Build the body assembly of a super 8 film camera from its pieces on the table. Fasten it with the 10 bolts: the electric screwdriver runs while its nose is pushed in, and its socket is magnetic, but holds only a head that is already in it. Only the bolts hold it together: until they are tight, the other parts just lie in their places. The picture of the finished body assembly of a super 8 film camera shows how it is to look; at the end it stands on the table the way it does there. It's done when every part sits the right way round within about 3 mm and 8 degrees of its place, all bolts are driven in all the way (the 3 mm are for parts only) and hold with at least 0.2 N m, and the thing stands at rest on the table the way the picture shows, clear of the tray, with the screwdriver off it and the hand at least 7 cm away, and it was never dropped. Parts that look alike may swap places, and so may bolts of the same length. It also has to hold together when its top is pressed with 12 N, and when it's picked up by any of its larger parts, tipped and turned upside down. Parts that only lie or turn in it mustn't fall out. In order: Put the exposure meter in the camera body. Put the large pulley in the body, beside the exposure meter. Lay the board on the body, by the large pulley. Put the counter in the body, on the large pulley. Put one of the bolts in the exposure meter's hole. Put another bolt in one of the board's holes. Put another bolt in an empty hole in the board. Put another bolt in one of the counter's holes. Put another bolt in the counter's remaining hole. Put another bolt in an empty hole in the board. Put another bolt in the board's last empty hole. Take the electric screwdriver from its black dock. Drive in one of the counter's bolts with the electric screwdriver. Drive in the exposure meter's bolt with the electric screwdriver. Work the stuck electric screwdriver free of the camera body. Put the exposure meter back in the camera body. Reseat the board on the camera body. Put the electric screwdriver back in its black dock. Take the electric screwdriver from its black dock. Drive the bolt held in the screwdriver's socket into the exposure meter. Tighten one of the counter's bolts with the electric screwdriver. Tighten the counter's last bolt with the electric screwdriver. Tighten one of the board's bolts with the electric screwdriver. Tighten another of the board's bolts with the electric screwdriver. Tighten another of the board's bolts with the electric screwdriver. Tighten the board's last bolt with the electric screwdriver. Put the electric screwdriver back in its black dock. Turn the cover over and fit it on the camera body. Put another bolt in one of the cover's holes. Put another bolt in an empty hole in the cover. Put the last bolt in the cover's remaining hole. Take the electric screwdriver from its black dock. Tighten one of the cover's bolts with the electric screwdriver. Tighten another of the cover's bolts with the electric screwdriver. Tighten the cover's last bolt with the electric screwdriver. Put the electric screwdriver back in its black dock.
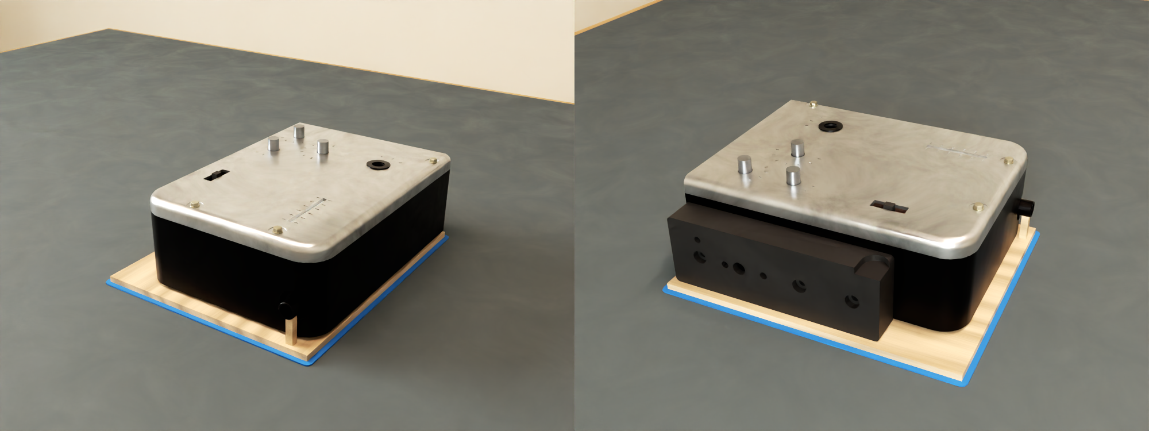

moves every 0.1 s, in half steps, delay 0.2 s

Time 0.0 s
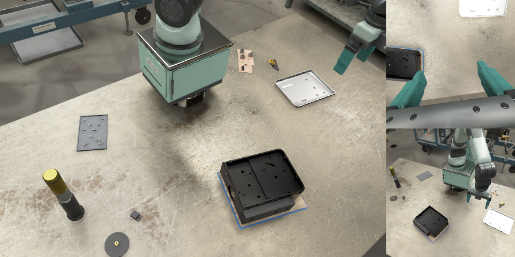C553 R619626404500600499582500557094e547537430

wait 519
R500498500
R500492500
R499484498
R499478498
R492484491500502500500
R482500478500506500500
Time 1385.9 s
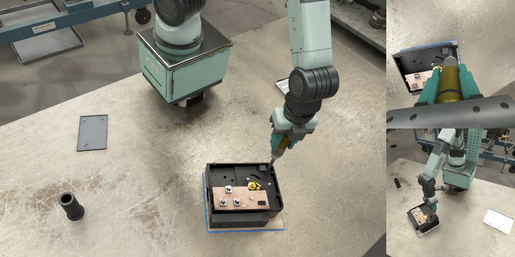C553 R570657355505600503600495506033e545544411

hold
hold
hold
hold
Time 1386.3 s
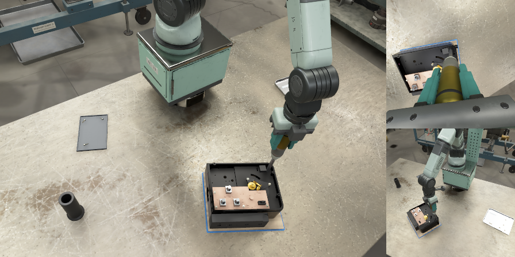C553 R570656355505600503600495506033e545544411

R502506499
R502504499
R502504499
R502502499
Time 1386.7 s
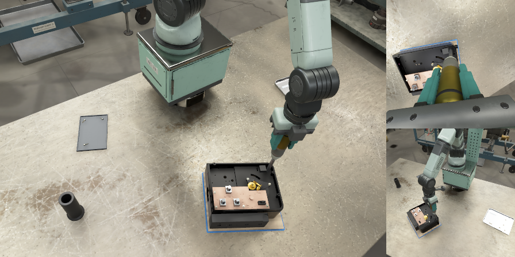C553 R570657355505600503600495506033e545544411

hold
hold
hold
hold
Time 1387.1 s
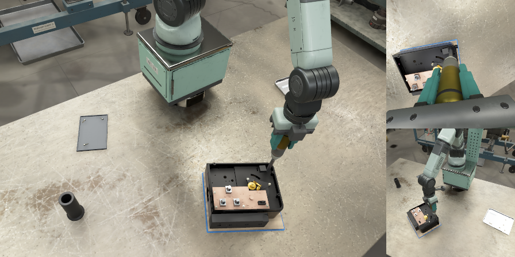C553 R570656355505600503600495506033e545544411

hold
hold
hold
hold
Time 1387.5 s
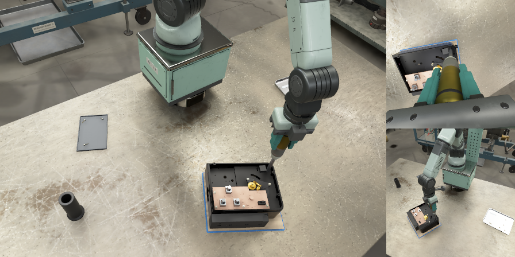C553 R570656355505600503600495506033e545544411

hold
hold
hold
hold
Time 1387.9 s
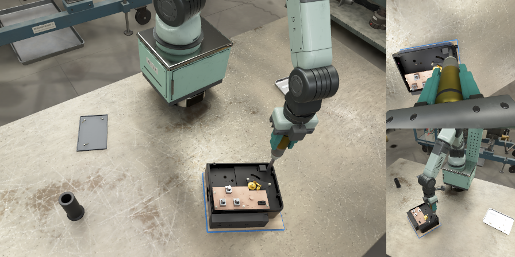C553 R570656355505600502600495507033e545544411

hold
hold
hold
hold
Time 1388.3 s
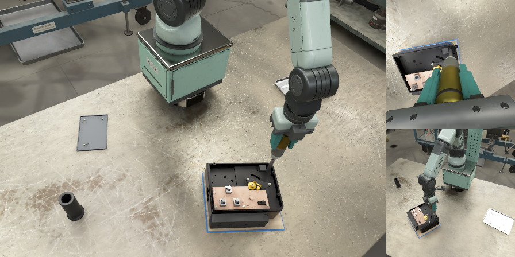C553 R570656355505600502600495506034e545544411

hold
hold
hold
hold
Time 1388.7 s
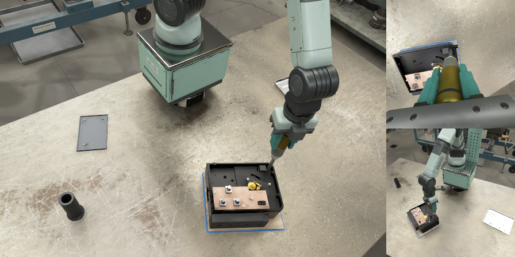C553 R570656355505600502600495506033e545544411

hold
hold
hold
hold
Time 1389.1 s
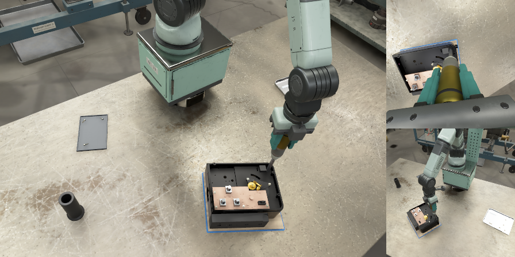C553 R570656355505600502600495506033e545544411

hold
hold
hold
hold
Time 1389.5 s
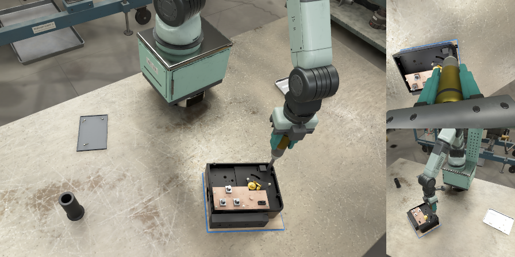C553 R570656355505600502600495506033e545544411

hold
hold
hold
hold
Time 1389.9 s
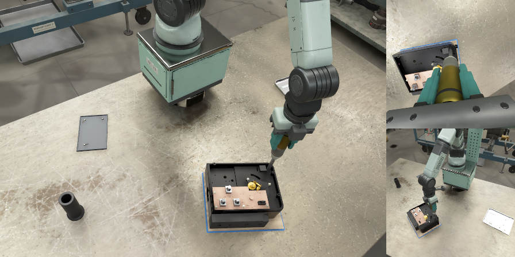C553 R570656355505600502600495506033e545544411

hold
hold
hold
hold
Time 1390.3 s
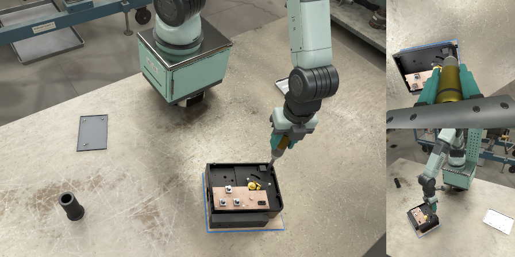C553 R570656355505600502600495506032e545544411

hold
hold
hold
hold
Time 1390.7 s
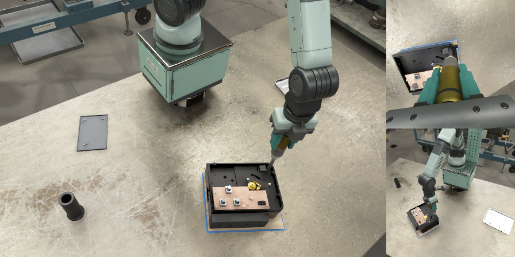C553 R570656355505600502600495506033e545544411

hold
hold
hold
hold
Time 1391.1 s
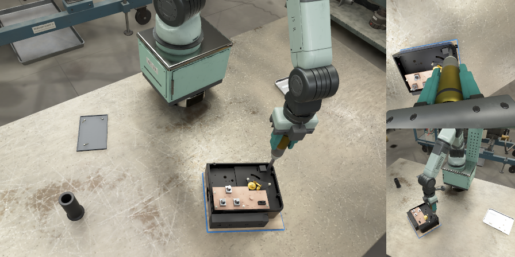C553 R570656355505600502600495506033e545544411

hold
hold
hold
hold
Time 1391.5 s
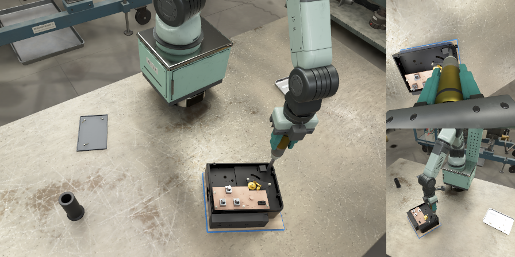C553 R570656355505600502600495506033e545544411

hold
hold
R501504502499500498500
R499502503498500497500
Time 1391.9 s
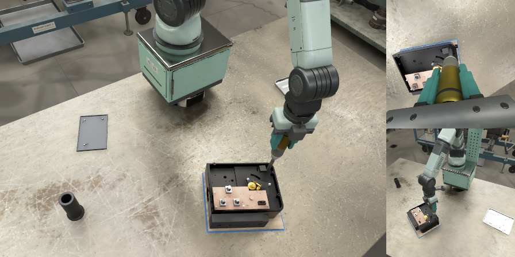C553 R570656355505600502600495506033e545544411

R499500503495500496500
R501500502
hold
R502502499499500498500
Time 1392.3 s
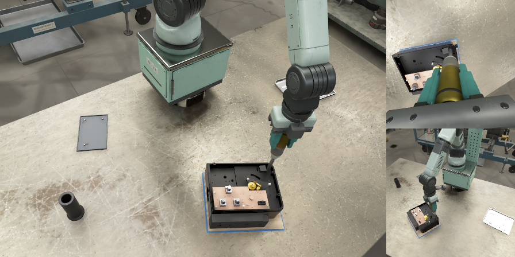C553 R570656356506600500600494506033e544542412

hold
hold
hold
R502504499
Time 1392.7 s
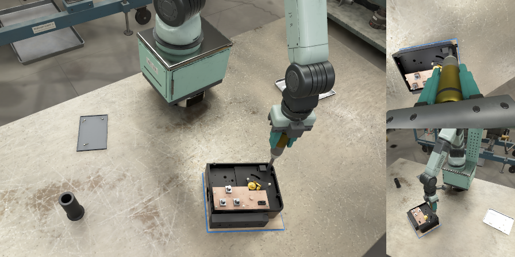C553 R570656356506600499600494507033e544542412

R502502499
hold
hold
hold
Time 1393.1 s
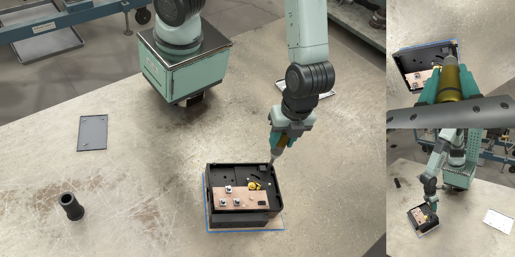C553 R570656356506600499600494507034e544542413

hold
hold
R502502499502504496500
R502502499
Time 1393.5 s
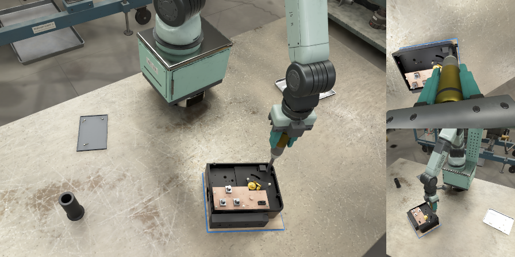C553 R570656356506600498600495508034e544542413

hold
hold
hold
hold
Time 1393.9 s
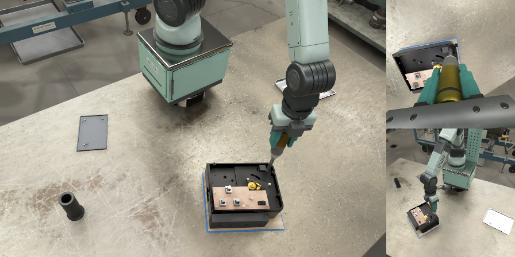C553 R570656356506600498600495506033e544542413

hold
hold
R503502501499498498500
R502500503
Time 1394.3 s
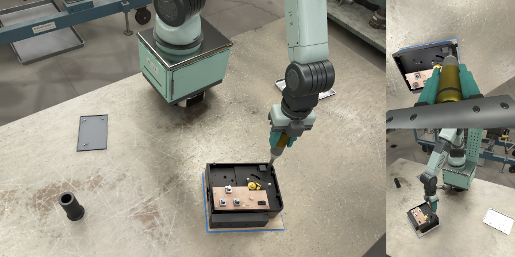C553 R570656356506600498600494506034e544542413

R502500503496498498500
R502500503
R501502502499500498500
R500502500
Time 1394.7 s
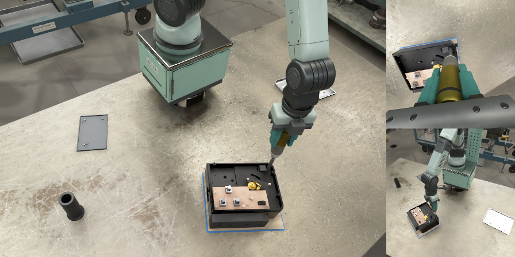C553 R570656357505600496600495507034e545541415

hold
hold
hold
hold
